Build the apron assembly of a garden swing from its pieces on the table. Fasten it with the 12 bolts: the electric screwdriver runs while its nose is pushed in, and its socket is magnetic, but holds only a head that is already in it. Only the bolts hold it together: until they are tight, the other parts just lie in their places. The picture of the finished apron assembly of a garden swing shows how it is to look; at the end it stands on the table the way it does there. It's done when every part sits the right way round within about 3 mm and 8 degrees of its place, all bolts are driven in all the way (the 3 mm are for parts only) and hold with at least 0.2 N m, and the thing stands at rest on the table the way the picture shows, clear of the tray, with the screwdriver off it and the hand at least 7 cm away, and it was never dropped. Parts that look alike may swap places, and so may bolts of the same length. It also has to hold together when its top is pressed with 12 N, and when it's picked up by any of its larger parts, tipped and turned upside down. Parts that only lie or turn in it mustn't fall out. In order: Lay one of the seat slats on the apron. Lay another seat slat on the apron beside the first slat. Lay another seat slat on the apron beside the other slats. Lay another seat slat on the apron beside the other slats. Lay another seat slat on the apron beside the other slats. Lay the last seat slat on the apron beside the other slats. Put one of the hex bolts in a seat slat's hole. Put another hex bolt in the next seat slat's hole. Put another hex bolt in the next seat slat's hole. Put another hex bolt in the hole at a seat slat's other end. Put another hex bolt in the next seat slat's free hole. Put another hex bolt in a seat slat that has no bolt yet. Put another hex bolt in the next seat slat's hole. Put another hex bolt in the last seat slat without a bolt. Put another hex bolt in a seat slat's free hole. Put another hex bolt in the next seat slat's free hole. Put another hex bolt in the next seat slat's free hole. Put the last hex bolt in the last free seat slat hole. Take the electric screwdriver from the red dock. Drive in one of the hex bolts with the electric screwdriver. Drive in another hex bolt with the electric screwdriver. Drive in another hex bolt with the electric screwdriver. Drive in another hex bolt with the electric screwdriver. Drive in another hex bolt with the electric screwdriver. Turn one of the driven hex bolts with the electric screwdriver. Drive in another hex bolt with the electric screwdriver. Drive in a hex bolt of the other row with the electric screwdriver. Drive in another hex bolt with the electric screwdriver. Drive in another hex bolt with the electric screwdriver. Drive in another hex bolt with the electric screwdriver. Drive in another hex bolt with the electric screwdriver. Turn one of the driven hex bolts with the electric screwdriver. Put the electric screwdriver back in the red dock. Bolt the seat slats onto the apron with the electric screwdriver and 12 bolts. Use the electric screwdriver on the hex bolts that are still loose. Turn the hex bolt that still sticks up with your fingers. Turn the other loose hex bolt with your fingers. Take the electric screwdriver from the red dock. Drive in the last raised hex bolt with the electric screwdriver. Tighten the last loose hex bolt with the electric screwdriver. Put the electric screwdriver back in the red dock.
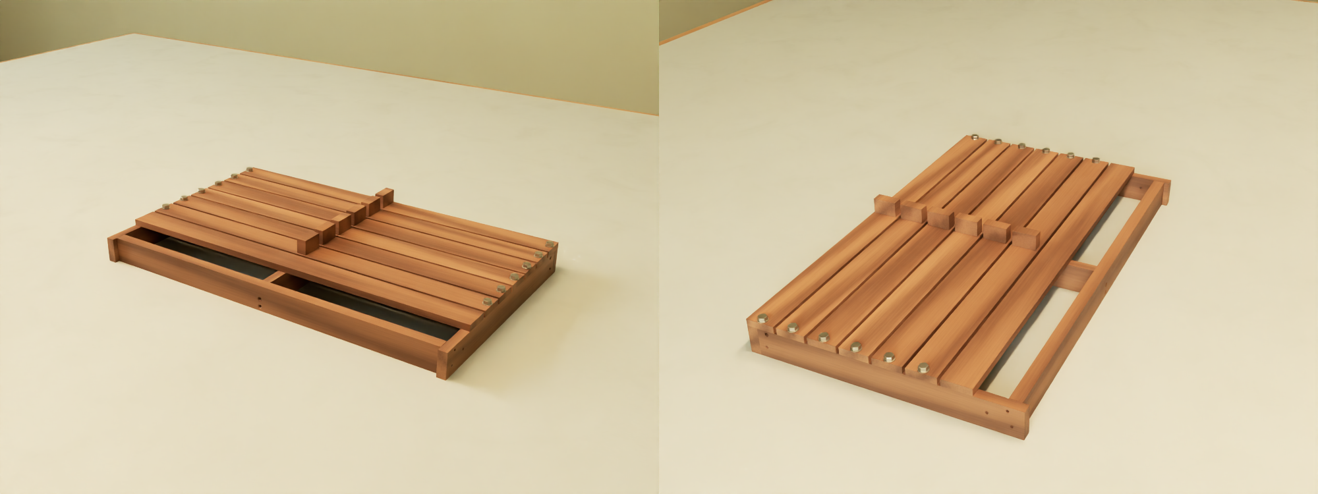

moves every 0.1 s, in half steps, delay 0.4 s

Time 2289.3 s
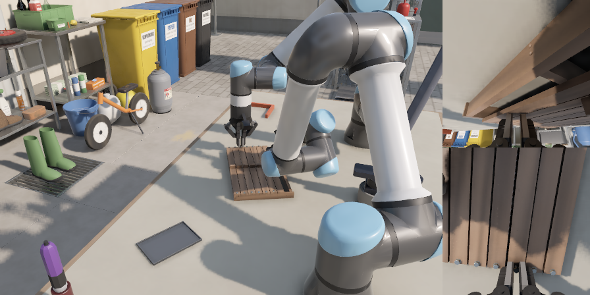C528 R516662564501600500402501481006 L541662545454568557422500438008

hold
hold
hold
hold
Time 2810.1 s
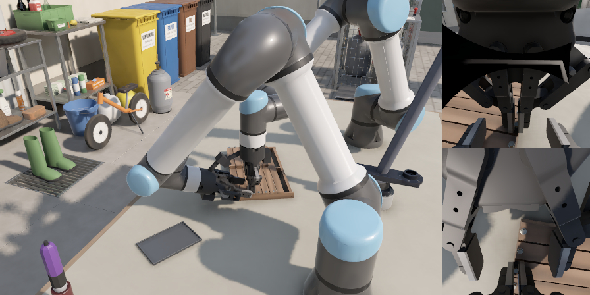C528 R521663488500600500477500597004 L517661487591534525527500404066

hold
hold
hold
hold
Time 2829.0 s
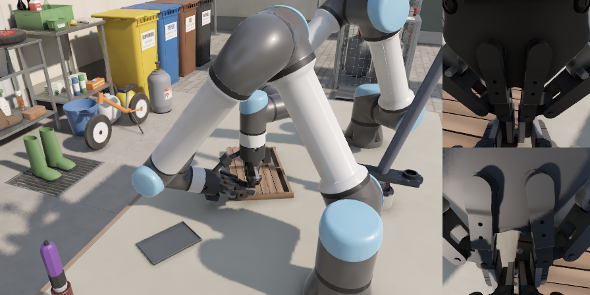C528 R521663488500600500478500597004 L520662488591535525526500403030

hold
hold
hold
hold
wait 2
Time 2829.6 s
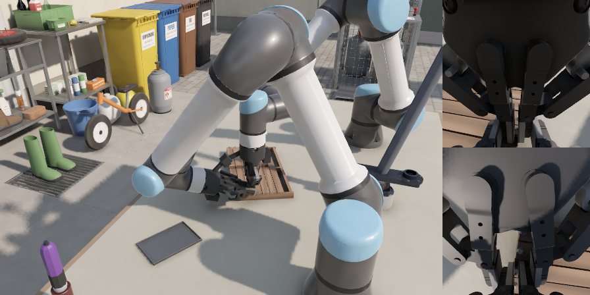C528 R521663488500600500478500597004 L520662488591535525526500403030

hold
hold
hold
hold
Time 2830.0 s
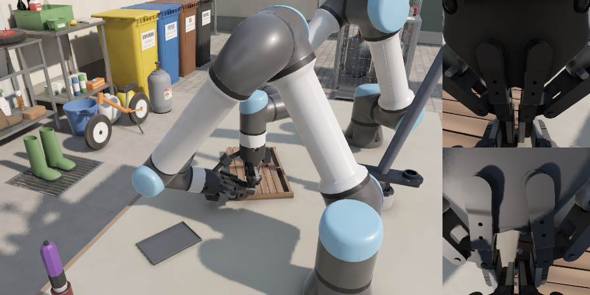C528 R521663488500600500478500597004 L520662488591535525526500403030

hold
hold
R503528501
R503534501
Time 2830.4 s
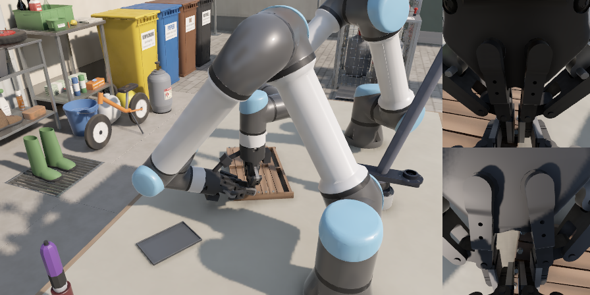C528 R521663488500600500478500597004 L520662488591535524526500403030

R503538501
R503542501
R503544501
hold
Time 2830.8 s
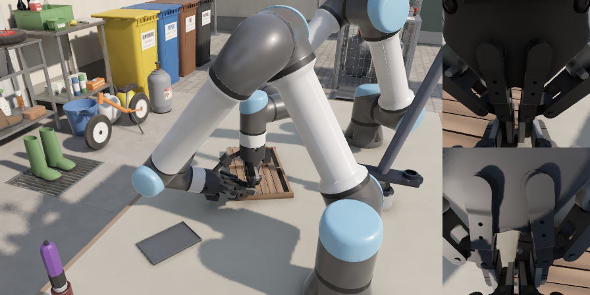C528 R521663488500600500478500597004 L520662488591535524526500403030

hold
hold
hold
hold
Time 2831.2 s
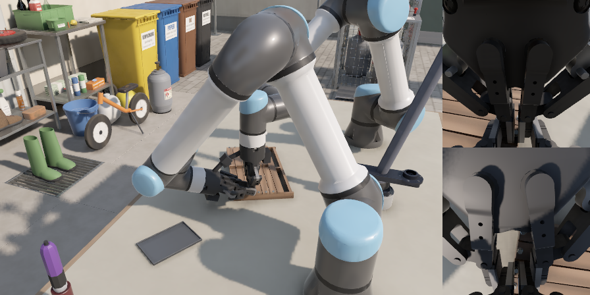C528 R521663488500600500478500597004 L520662488591535524526500403030

hold
hold
hold
hold
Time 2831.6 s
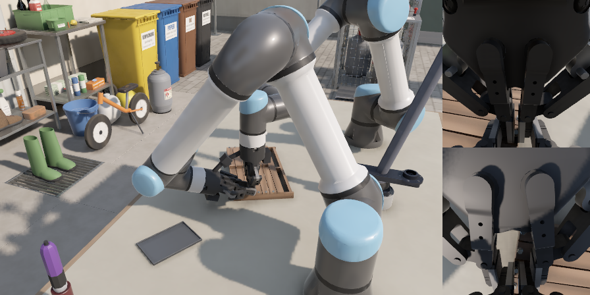C528 R521663488500600500478500597004 L520662488591535524526500403030

hold
hold
hold
hold
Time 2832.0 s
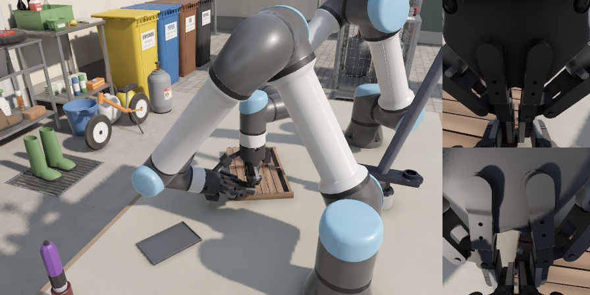C528 R521663488500600500478500597004 L520662488591535524526500403030

hold
hold
hold
hold
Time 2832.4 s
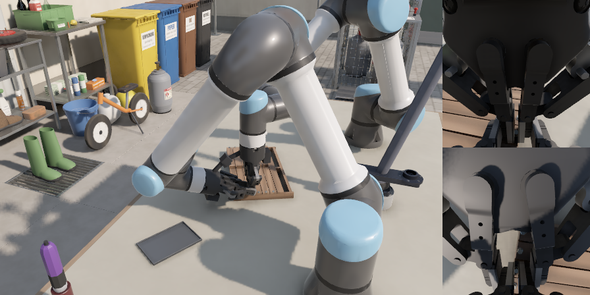C528 R521663488500600500478500597004 L520662488591535524526500403030

hold
hold
hold
R503542501501498497500
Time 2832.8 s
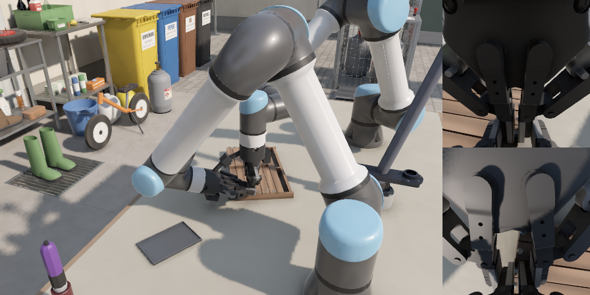C528 R521663488500600500478500597004 L520662488591535524526500403030

R503544501501494497500
R503544501500492500500
R503544501500490500500
R503544501502488499500
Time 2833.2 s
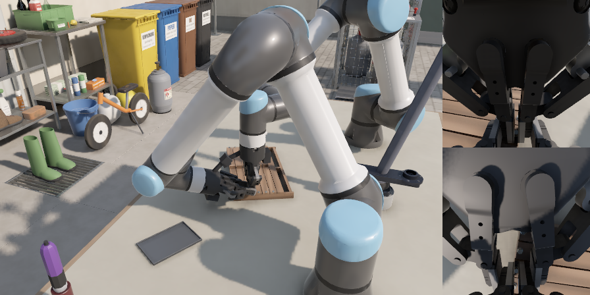C528 R521663488501600500477500597004 L520662488591535525526500403030

R503544501502488499500
R503544501500490500500
hold
hold
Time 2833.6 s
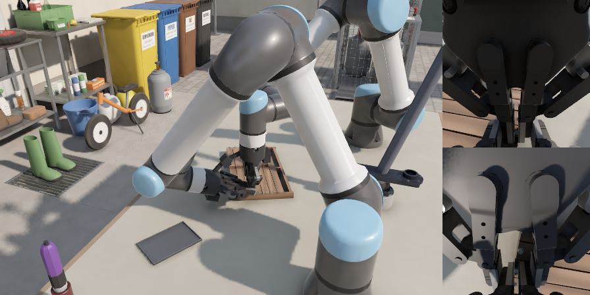C528 R521663488501600500473500596004 L520662488590535525527500404029

hold
hold
hold
hold
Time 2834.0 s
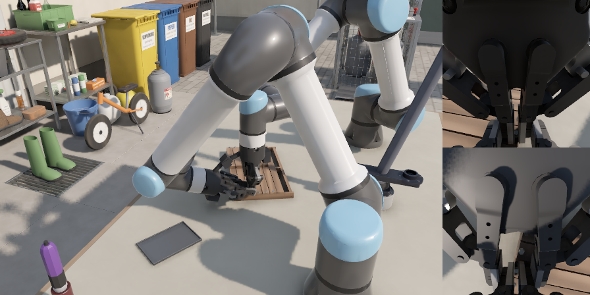C528 R521663488501600500470500596004 L520662488590535525527500404030

hold
hold
hold
hold
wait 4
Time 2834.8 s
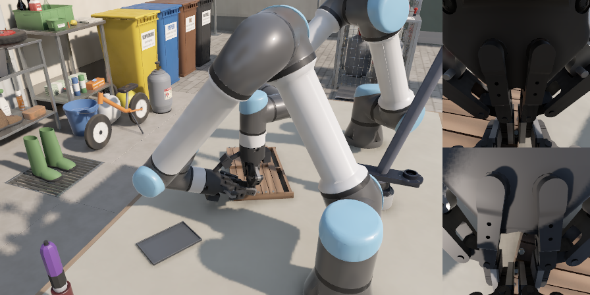C528 R521663488500600500470500595004 L520662488590535525527500404030

hold
R503544501499494498500
R503544501499492498500
R503542501500490500500
R503544501500488500500
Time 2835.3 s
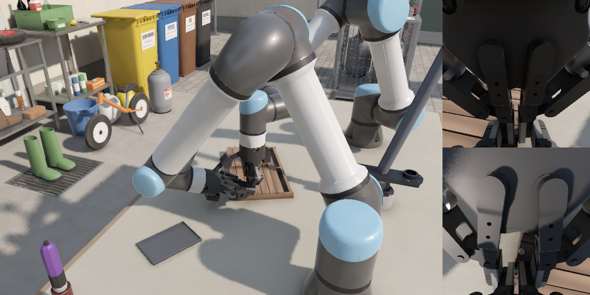C528 R521663488500600500470500595004 L520662488590535525527500404030

R503544501500486500500
R504544503502486499500
hold
hold
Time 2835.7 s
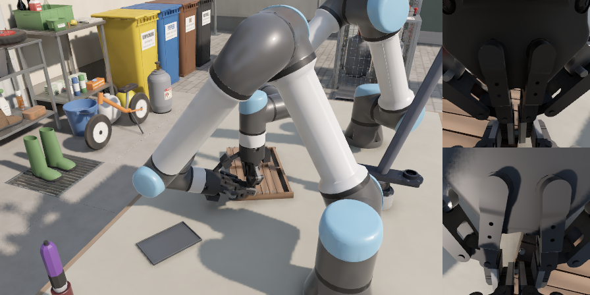C528 R521663488501600500467500594004 L520662488590535526527500404030

hold
hold
hold
hold
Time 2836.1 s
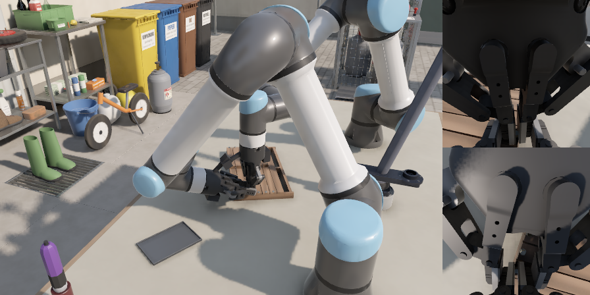C528 R521663488500600500463500593003 L520662488590535526527501404030

hold
hold
hold
hold
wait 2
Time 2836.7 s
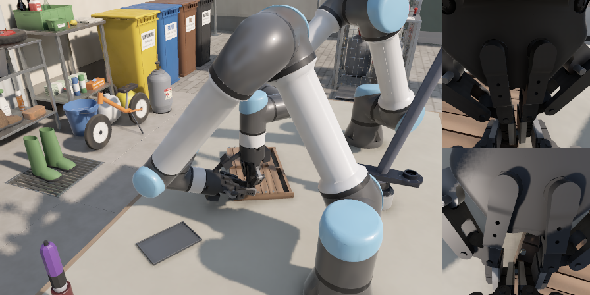C528 R521663488500600500463500593003 L520662488590535526527500404030

hold
hold
hold
hold
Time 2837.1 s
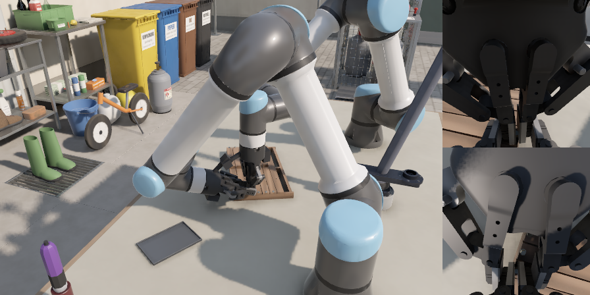C528 R521663488500600500463500593003 L520662488590535526527500404030

hold
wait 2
R504542503
hold
hold
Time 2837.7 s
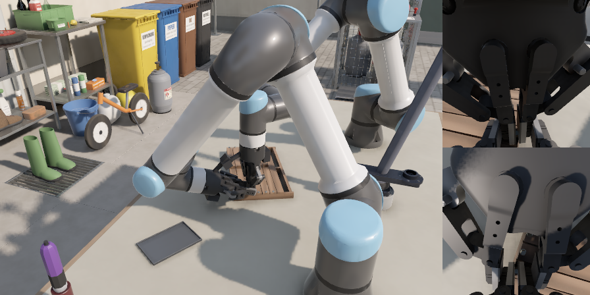C528 R521663488500600500463500593003 L520662488590535526527500404030

hold
hold
hold
hold
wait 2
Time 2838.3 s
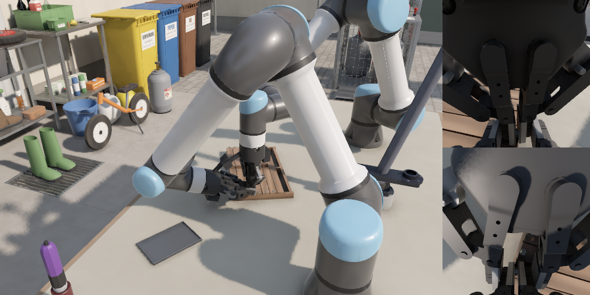C528 R521663488500600500463500593003 L520662488590535526527500404030

hold
hold
hold
hold
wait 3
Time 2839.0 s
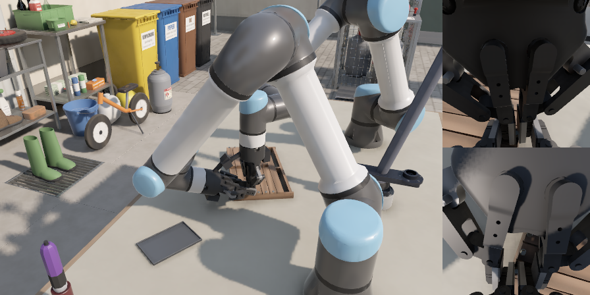C528 R521663488500600500462500593003 L520662488590535526527500404030

hold
hold
hold
hold
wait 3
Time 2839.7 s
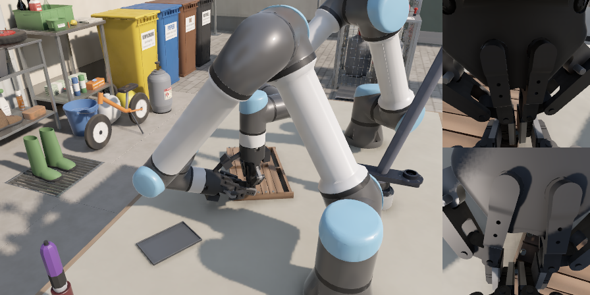C528 R521663488500600500462500593003 L520662488590535526527500404030

hold
hold
hold
hold
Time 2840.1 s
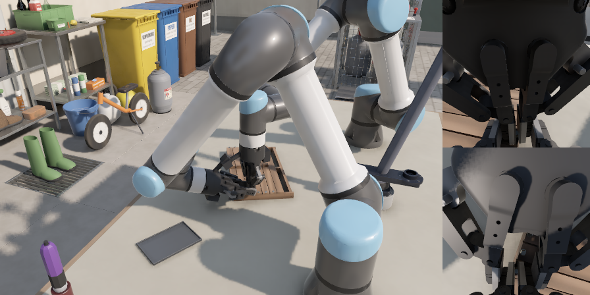C528 R521663488500600500462500593003 L520662488590535526527500404030

hold
hold
hold
hold
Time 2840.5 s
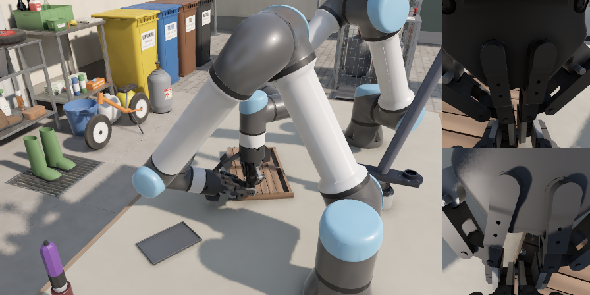C528 R521663488500600500462500593003 L520662488590535526527500404030

hold
hold
hold
hold
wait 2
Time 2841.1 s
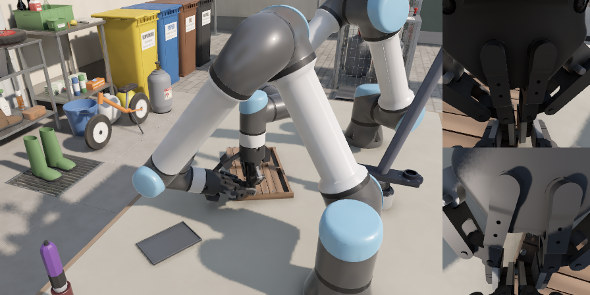C528 R521663488500600500462500593003 L520662488590535526527500404030

hold
hold
hold
hold
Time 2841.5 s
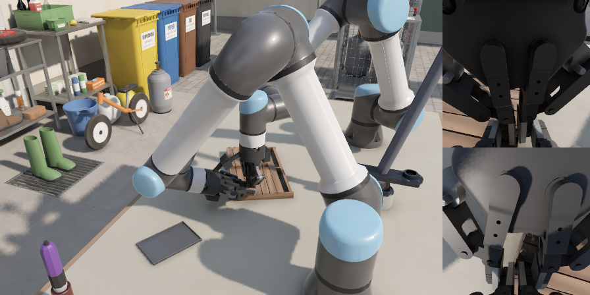C528 R521663488500600500462500593003 L520662488590535526527500404030

hold
hold
hold
hold
R504544503502494499500
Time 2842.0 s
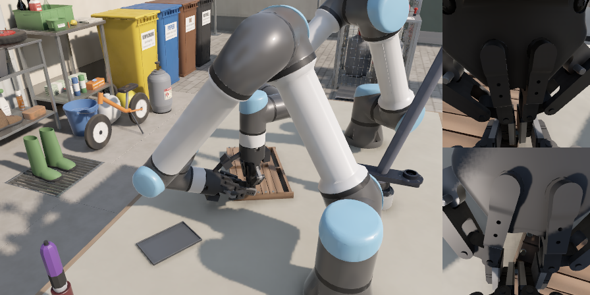C528 R521663488500600500462500593003 L520662488590535526527500404030

R504544503502490499500
R504546503502488499500
R504546503502486499500
R504546503501486497500
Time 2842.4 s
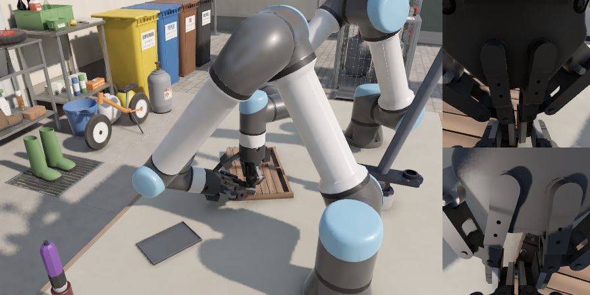C528 R521663488500600500462500593003 L520662488590535526527500404030

R504546503501486497500
R504544503502488499500
hold
R504546503
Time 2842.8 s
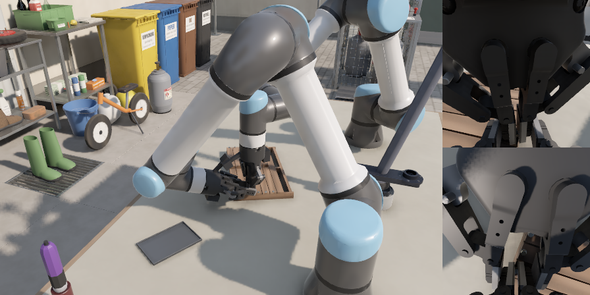C528 R521663488500600500458500591003 L520662488590535526528500404031

hold
hold
hold
hold
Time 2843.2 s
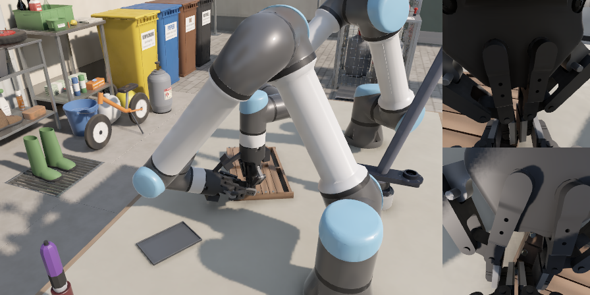C528 R521663488500600500456500590003 L520662488590535526528500404031

hold
hold
hold
hold
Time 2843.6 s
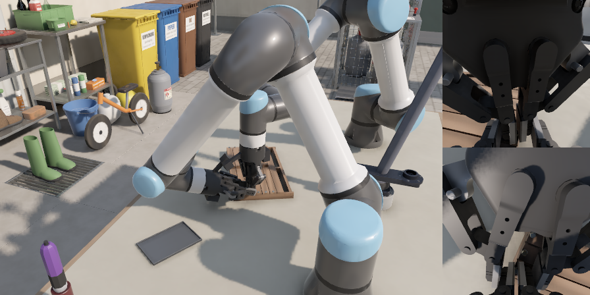C528 R521663488500600500455500589003 L520662488590535526528500404031

hold
hold
hold
hold
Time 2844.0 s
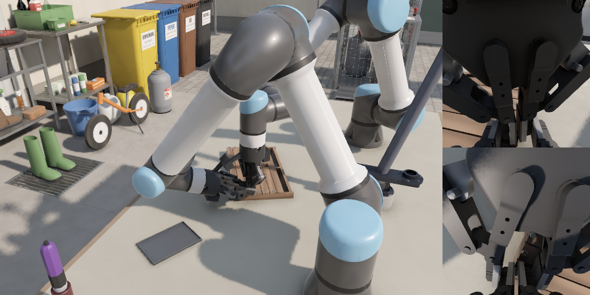C528 R521663488500600500455500589003 L520662488590535526528500404031

R504546503501492497500
R504544503501490497500
R504546503501486497500
R504546503502484499500
R504546503502486499500
R504546503501486497500
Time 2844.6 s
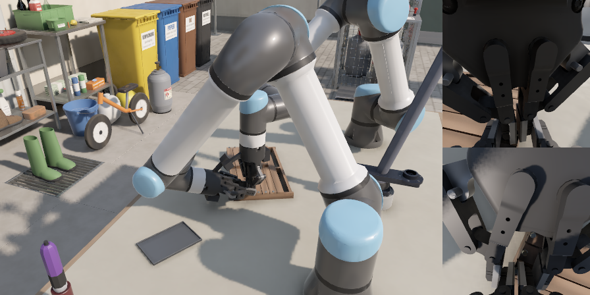C528 R521663488500600500454500589003 L520662488590535526528500404032

R504546503503486496500
hold
hold
hold
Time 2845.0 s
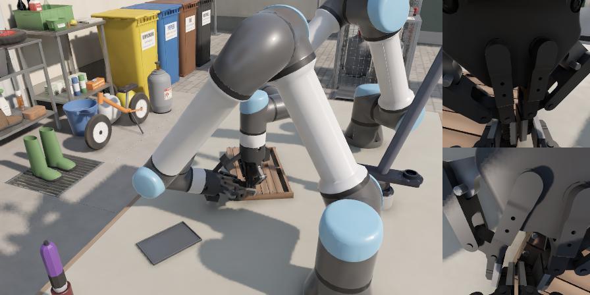C528 R521663488500600499450500586003 L520662488590535527528500404032

hold
hold
hold
hold
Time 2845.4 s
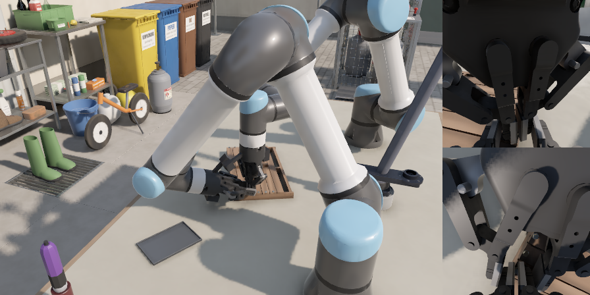C528 R521663488500600500448500586003 L520662488590534527528500404032

hold
hold
hold
hold
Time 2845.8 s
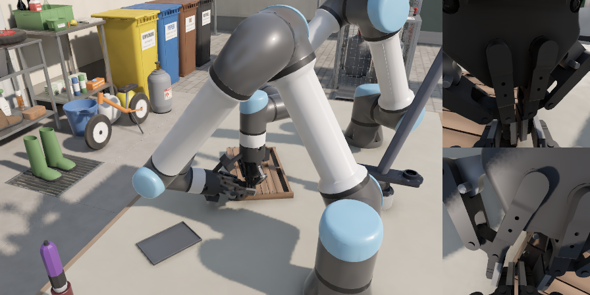C528 R521663488500600500448500586003 L520662488590535526528500404032

hold
hold
hold
R504546503501492497500 L501500502500504500500
